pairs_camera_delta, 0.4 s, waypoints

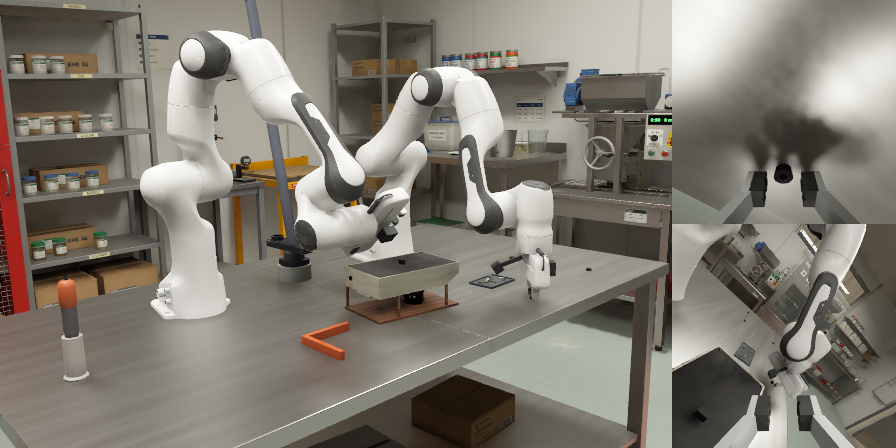R 147 -17 1596, 76 -15 64, 44 -61 -66, 22. L 512 176 1723, 3 98 19, 7 -19 98, 28. Camera 1297, -3 -98 -19

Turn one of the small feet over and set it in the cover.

R: position x=+0 y=+0 z=+0 | L: position x=+0 y=+3 z=+1 rotation rx=-0.1 ry=+0.0 rz=+0.0 grip=-28
